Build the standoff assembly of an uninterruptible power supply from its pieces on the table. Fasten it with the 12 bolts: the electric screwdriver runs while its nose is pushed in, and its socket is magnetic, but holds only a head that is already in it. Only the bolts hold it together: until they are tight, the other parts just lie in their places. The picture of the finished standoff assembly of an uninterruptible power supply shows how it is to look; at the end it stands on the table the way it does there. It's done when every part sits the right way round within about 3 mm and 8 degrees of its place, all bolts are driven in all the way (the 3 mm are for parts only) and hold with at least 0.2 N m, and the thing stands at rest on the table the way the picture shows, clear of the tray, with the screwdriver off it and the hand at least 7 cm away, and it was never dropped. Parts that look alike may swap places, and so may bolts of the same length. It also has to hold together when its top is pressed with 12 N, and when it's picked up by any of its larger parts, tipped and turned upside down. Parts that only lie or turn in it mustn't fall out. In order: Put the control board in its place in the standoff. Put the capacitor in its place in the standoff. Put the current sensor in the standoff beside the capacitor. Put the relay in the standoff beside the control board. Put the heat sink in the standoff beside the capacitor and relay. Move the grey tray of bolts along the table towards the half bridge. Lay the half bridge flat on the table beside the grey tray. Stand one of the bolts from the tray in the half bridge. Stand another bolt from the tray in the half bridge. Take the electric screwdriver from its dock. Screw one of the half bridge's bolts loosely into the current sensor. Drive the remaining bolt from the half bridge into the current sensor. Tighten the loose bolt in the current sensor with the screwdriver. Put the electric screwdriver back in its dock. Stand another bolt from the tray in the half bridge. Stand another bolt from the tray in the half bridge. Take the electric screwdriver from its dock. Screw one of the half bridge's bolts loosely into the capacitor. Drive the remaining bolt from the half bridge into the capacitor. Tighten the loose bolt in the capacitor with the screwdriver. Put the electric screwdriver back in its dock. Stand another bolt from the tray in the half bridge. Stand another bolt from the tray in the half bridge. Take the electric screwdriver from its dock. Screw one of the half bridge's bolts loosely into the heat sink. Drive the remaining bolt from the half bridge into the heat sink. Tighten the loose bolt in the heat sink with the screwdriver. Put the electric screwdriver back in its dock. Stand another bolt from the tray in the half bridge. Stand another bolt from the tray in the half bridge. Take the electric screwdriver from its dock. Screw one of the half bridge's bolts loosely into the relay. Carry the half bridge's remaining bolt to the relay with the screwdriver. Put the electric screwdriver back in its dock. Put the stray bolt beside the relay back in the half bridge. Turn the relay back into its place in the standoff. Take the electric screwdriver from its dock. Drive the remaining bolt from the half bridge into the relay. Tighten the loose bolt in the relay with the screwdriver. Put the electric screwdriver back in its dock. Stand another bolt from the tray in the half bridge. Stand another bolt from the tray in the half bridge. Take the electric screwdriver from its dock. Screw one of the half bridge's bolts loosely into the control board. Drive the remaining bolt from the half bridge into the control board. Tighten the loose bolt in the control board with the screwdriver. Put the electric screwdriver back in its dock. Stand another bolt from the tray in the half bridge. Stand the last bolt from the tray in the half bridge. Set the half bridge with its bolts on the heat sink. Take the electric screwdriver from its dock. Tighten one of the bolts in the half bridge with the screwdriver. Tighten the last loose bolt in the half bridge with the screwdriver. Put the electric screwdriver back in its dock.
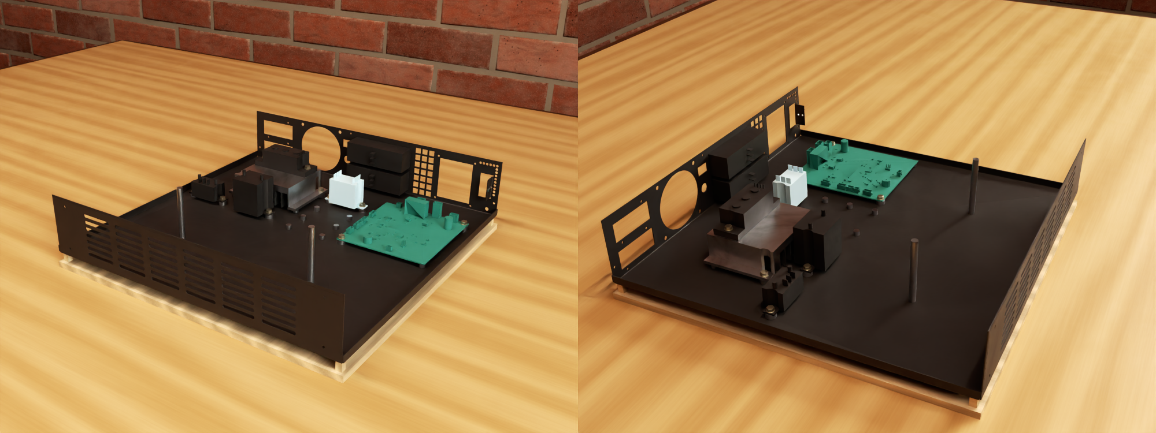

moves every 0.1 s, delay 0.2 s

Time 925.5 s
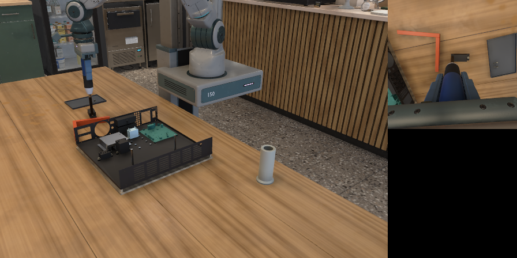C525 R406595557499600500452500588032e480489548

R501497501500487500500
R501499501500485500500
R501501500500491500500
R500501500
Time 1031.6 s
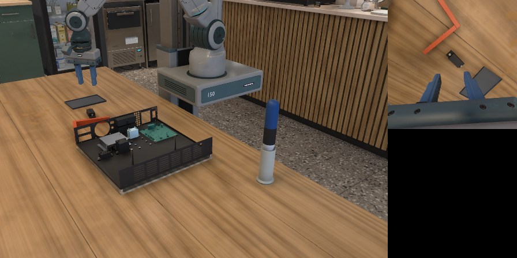C525 R404602559499599510402498517042e472487558

R497532505507470501500
R496532505507472502500
R496531504506475502500
R498525503504484502500
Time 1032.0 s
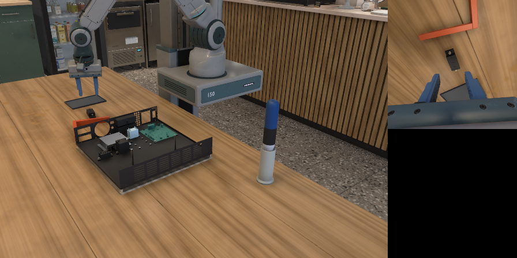C525 R403612560495598519402499479046e467492554

R499518502501493501506
R500509501
R500503500500500500497
R500500500
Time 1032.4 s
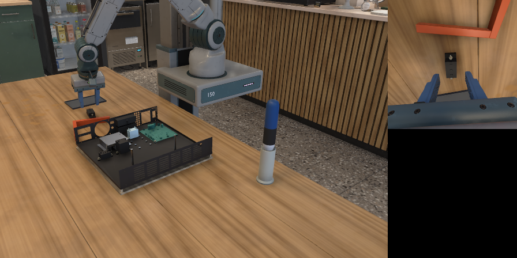C525 R402624562486596523413499451052e463498550

hold
hold
hold
hold
hold
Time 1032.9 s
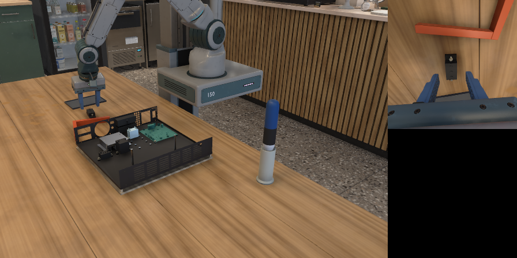C525 R402625562486596523413499451049e463498550

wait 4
R500501500500500500503
R500502500500501500500
R500505501500502500493
R500509502500503500500
R500512503500503500497
R500514502500503500500
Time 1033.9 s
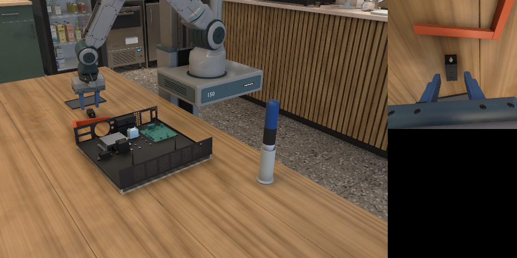C525 R402627562486596523412499452044e462499550

R500513501500503500500
R500509500
R499505501
R500502501
